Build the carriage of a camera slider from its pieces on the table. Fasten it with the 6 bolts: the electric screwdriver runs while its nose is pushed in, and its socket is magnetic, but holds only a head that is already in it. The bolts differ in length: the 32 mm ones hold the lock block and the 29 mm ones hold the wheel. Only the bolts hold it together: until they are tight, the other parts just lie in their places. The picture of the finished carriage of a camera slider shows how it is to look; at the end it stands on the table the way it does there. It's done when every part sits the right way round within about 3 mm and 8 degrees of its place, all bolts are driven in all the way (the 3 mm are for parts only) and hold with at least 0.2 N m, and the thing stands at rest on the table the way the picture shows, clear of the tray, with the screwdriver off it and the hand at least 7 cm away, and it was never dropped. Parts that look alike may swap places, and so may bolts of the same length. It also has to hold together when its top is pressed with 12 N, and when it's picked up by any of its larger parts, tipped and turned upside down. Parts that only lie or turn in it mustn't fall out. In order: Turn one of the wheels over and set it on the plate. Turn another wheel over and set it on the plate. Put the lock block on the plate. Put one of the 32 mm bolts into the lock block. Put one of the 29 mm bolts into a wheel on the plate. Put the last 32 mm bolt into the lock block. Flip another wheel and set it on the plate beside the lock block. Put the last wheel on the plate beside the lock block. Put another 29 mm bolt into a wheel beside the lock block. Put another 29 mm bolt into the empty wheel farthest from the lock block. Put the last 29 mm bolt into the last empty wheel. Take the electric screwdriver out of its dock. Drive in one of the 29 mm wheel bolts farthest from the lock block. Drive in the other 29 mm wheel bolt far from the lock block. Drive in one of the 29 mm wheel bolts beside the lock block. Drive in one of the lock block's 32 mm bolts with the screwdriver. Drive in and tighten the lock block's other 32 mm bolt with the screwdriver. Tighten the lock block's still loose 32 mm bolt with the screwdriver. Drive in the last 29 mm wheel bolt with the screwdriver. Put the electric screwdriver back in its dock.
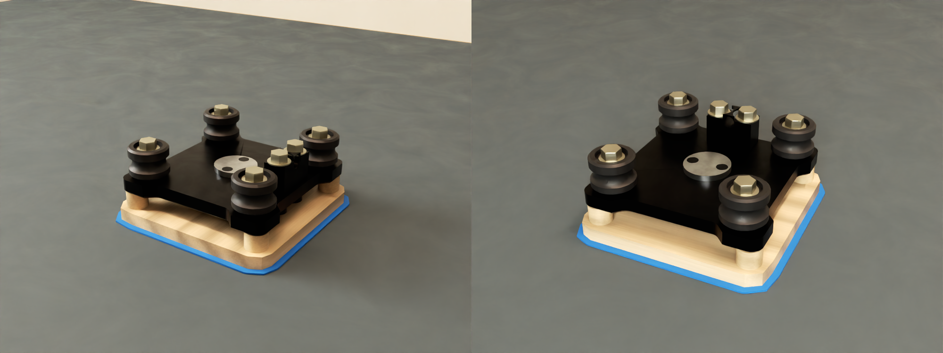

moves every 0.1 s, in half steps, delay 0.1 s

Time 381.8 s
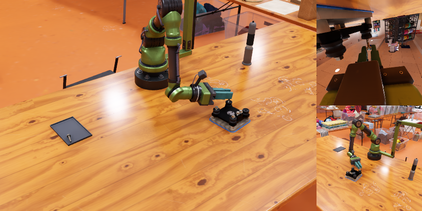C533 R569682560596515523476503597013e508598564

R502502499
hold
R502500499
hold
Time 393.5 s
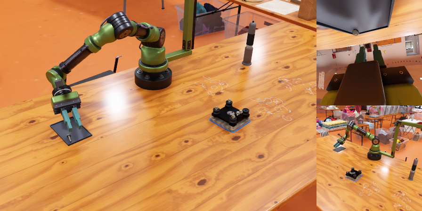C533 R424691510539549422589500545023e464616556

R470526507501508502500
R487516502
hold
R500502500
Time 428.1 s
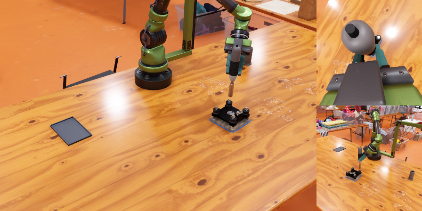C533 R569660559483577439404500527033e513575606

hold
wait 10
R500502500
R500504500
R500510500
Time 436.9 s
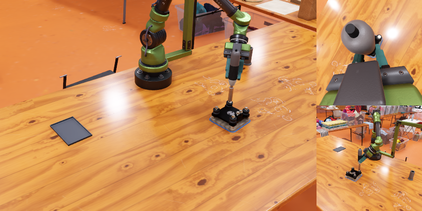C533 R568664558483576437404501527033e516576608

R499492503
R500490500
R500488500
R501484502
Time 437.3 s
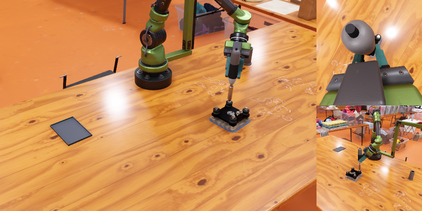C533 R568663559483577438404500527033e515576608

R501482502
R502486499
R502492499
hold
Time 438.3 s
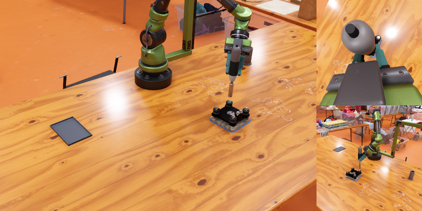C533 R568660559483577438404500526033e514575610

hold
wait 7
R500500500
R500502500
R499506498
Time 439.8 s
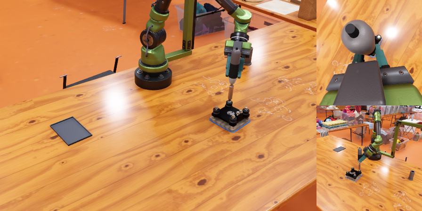C533 R568663558483577438404500527033e516576609

R500504500
R500504500
R500502500
R500502500
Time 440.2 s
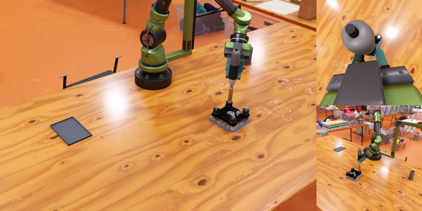C533 R568664558483577438404500527033e516576609

hold
hold
hold
hold
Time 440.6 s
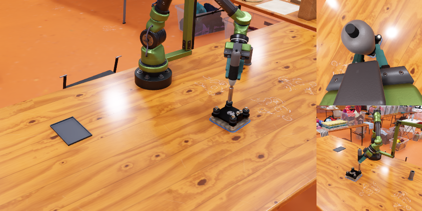C533 R568664558483577438404500527033e516576609

hold
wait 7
R500502500
R501502502
R499502503
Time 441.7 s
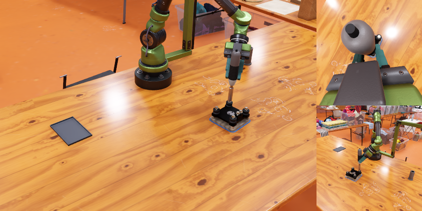C533 R568665558483577438404500527033e517576609

hold
R501500502
R499500503
R499500503
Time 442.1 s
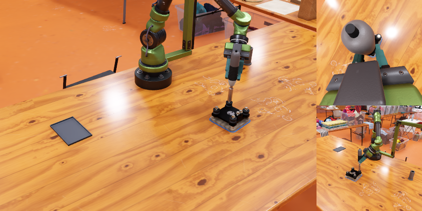C533 R568665559483577438404500527033e517576609

R499502503
R501504502
hold
R500506500
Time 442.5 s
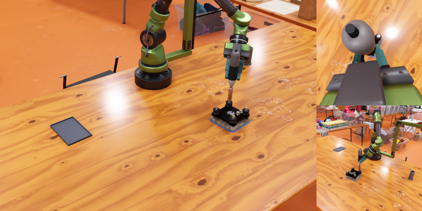C533 R568665559483576438404500527033e517576609

hold
hold
hold
hold
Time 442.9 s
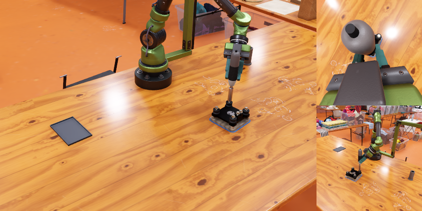C533 R568665559483576438404500527033e517576609

Re504500512
hold
hold
hold
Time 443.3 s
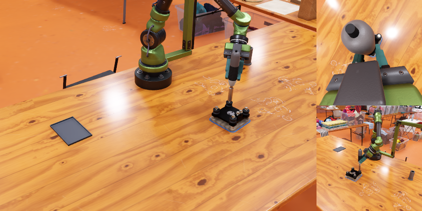C533 R568665559483576437404500526033e517576610

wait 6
R498506501
R498508501
hold
R498508501
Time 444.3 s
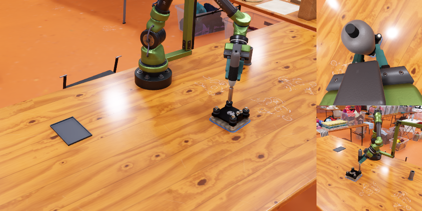C533 R568666559483576437404501526033e518576610

R497510499
hold
R497508499
hold
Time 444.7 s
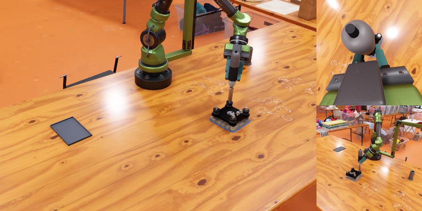C533 R569666559483576437404501526033e518576610

R497508499
hold
R497510499
hold
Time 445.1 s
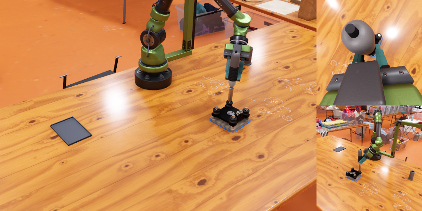C533 R569666559483576437404500526033e518576610

hold
hold
R497512499
hold
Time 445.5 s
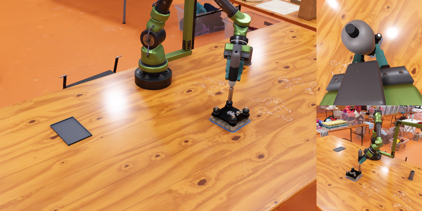C533 R569666559483576437404500526033e518576610

hold
R497514499
hold
hold
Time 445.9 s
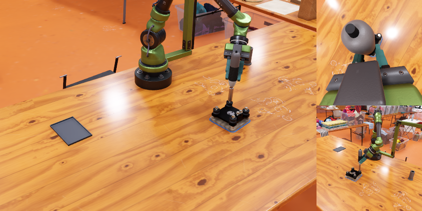C533 R569666559483576438404500526033e518576610

R497516499
hold
hold
hold
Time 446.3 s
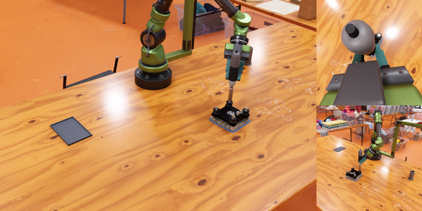C533 R569666559483576438404500526033e518576610

hold
R496518497
hold
R496516497
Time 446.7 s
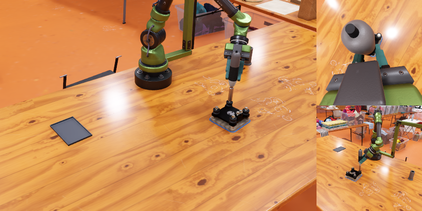C533 R569666559483576438404500526033e518576610

hold
R497516499
hold
hold
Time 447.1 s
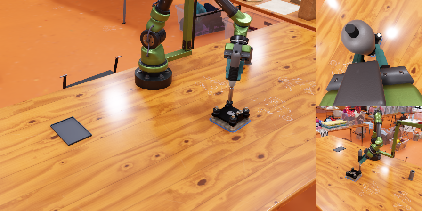C533 R569666559483576438404500527033e518576610

hold
hold
Re506502508
R496514497
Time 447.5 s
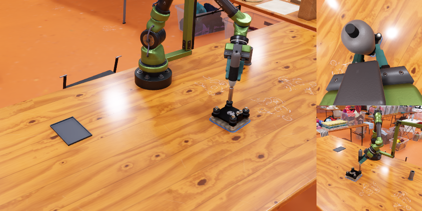C533 R569666559483576438404500527033e518576611

R496510497
R496508497
hold
R498506501
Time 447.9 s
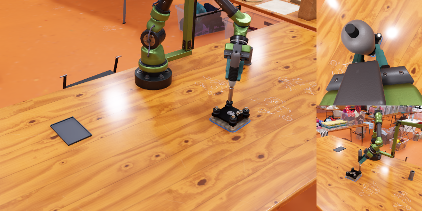C533 R569666559483576438404500526033e518576612

hold
hold
R496508500
hold
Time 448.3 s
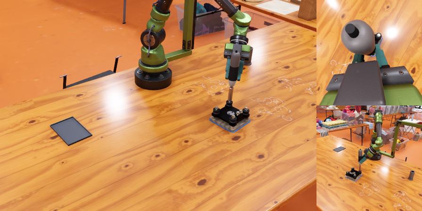C533 R568666559483576438404500526033e518576612

R497506499
R499506498
hold
R501508497
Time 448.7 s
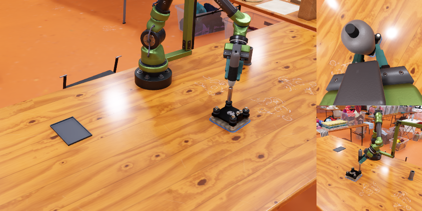C533 R568666559482576438404500527033e518576612

hold
hold
hold
R498506501
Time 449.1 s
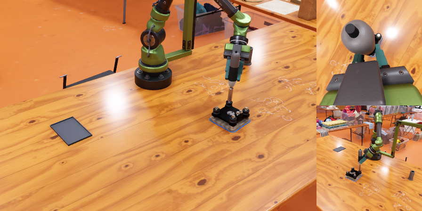C533 R568666559483576438404500526033e518576612

hold
hold
hold
hold
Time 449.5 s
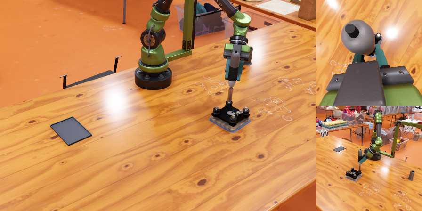C533 R568666559483576437404500526033e518576612

hold
hold
hold
hold
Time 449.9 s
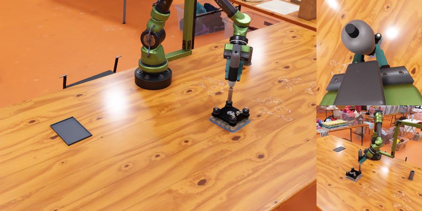C533 R568666559483576437404500526033e518576612

R500506500
hold
R500506500
hold
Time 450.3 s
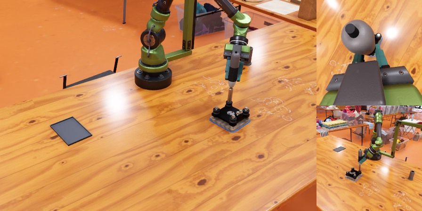C533 R568667559483576438404500527033e519576612

R498506501
hold
R500506500
hold
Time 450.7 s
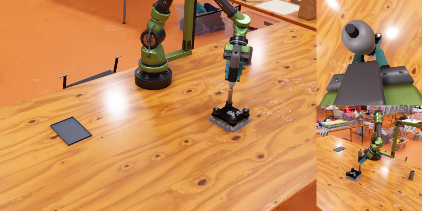C533 R568667559483576438404500526033e519576612

R498506501
R498506501
hold
R500506500
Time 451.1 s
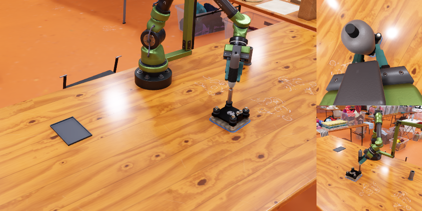C533 R568667559483576437404500526033e519576612

hold
hold
hold
hold
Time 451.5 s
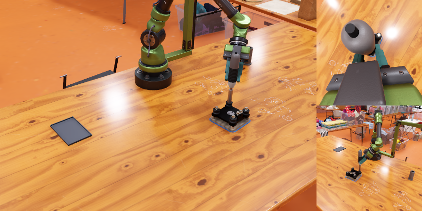C533 R568667559483576437403500526033e519576611

hold
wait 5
R500502500
R500496500
R498490501
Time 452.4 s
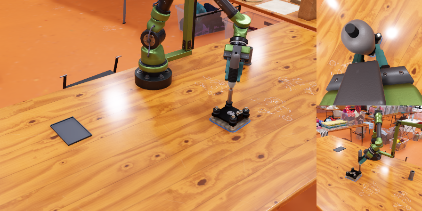C533 R568667559483576438404500526033e519576612

R498484501
R500474500
R492474493
R481478480
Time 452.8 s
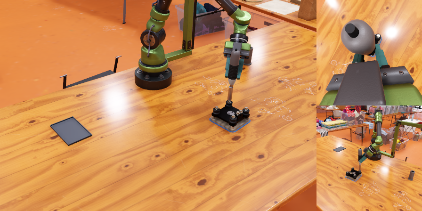C533 R567662558483577438404500526033e516575612

R467484467
R458488458
R453492457
R454494458
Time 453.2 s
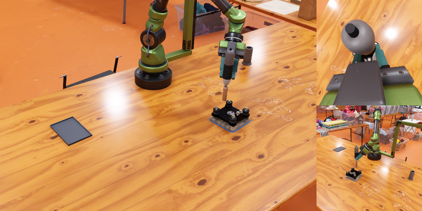C533 R558660549483577438404500526033e510574613

R467494470
R482496482
R495498494
hold
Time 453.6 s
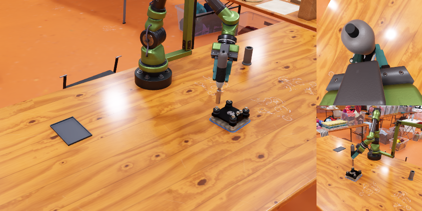C533 R554660546483577438404500526033e508573613

R500498500
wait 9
R500500500
R500502500
R498508501
R498514501
